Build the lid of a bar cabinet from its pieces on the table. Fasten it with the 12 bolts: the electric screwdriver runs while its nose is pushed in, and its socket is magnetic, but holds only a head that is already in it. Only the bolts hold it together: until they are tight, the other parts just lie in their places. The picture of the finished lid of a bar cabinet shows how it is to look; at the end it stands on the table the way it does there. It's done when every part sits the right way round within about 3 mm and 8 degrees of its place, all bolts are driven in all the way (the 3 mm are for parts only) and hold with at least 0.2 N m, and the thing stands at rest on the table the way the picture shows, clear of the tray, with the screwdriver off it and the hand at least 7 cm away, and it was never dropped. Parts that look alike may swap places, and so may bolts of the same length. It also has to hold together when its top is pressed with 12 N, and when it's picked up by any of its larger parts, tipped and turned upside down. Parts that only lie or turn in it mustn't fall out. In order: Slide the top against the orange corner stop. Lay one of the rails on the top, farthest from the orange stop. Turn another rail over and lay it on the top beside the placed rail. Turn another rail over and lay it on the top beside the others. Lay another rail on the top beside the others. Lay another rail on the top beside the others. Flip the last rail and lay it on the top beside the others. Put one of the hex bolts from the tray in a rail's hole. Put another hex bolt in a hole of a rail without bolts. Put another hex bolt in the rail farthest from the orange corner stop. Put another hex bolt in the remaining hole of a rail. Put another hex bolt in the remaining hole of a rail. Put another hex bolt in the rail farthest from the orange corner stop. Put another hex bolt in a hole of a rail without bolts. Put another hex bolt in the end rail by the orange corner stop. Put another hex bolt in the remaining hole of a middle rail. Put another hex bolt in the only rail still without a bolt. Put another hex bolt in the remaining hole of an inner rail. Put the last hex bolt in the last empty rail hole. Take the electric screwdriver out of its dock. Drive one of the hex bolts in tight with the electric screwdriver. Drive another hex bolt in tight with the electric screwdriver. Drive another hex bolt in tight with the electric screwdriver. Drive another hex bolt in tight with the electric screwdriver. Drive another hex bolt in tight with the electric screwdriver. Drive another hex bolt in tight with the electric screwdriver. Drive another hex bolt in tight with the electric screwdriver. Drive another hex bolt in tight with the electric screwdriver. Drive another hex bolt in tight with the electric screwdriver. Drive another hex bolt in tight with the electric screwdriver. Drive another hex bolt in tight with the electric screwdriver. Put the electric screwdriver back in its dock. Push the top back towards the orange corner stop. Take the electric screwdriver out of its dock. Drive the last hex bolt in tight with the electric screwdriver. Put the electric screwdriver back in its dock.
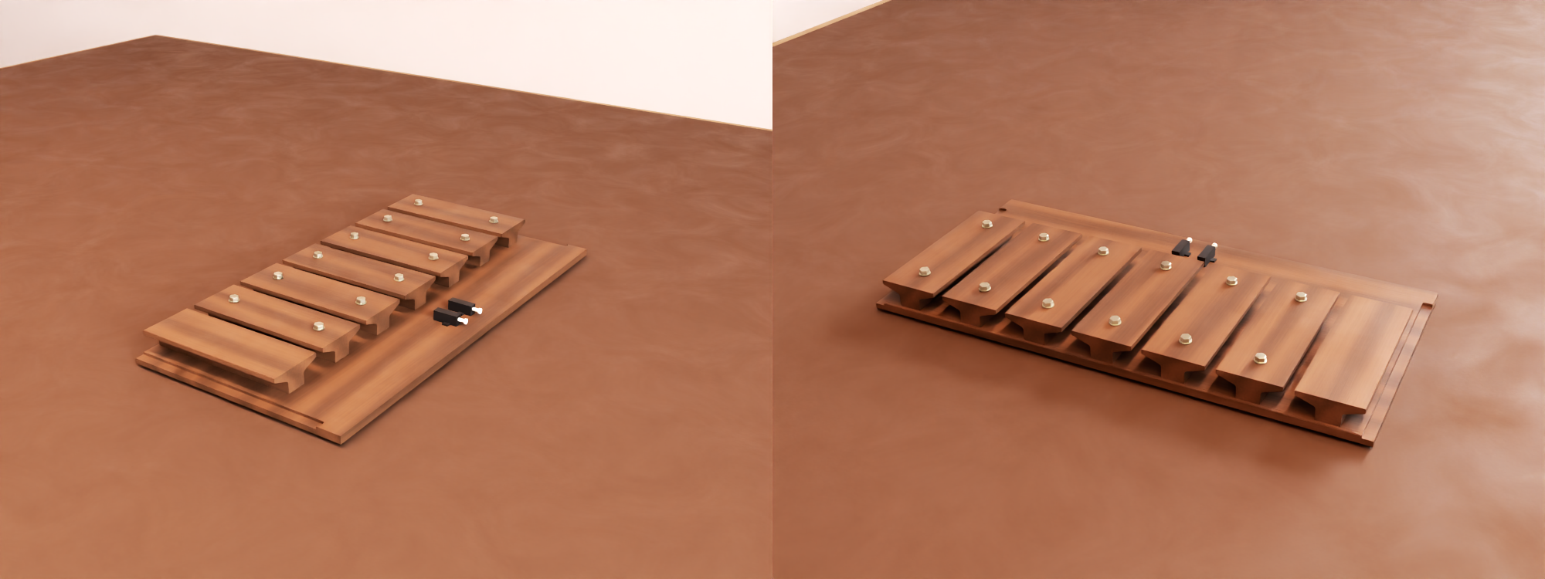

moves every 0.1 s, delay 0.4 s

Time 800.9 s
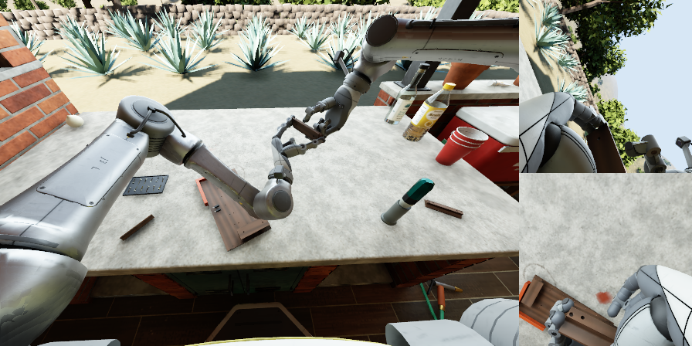C546 R531566360414534462531594515030t514519623i516583623m507547580r489544571e621511304 L530565359578467553556498417099t509506634i526391636m507392636r489453560e435549333

Lt500486502
Lt500486502
Lt500486502
Lt500486502
Lt500486502
Lt500486502
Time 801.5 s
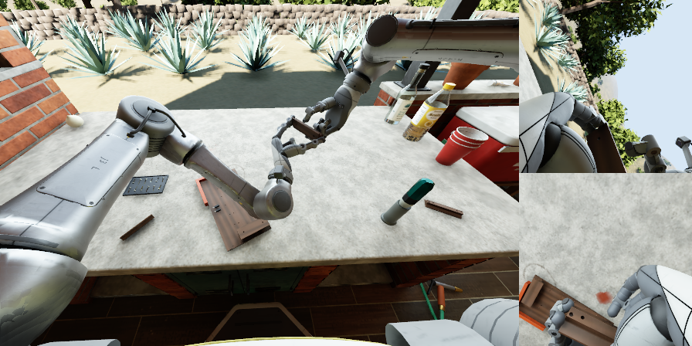C546 R531566360414534462531594515030t514519623i516583623m507547580r489544571e621511304 L530565359578467553556498417099t509506634i526391636m507392636r489453560e435549333

Lt500486502
Lt499486502
Lt499486502
Lt499486502
Lt499486502
Lt499486502
Lt499486502
Lt499486502
Lt499486502i499507501
Lt499486502
Lt499486502
Lt499486503
Lt499486503
Lt499486503
Lt499486502
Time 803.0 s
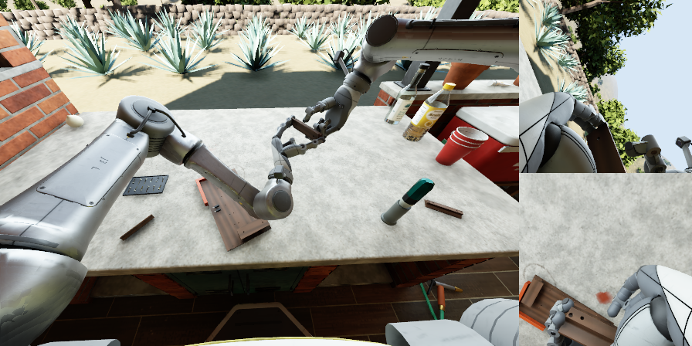C546 R531566360414534462531594515030t514519623i516583623m507547580r489544571e621511304 L530565359578467553556498417099t509506634i526391635m507392636r489453560e435549333

Lt499486502
Lt499486502
Lt499487502
Lt499487502i499507502
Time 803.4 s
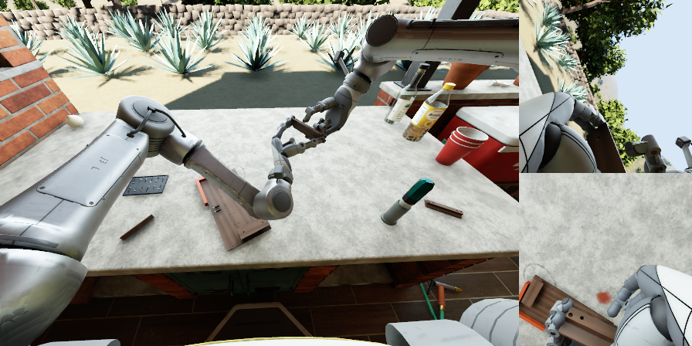C546 R531566360414534462531594515030t514519623i516583623m507547580r489544571e621511304 L530565359578467553556498417099t509507634i526391635m507392636r489453560e435549333

Lt499487502
Lt499487502
Lt499487502
Lt499487502
Lt499487502
